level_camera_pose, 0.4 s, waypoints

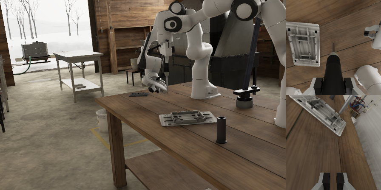R 66 422 1798, 13 42 -90, -77 -53 -36, 10. L 126 203 1650, 0 100 0, -11 0 99, 32. Camera 523, -2 24 97, 100 6 0
R517606699513542410423447464010 L532551663500600500489500599032

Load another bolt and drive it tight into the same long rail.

R505607719511567427474431432010 L540560645500600500489500599000
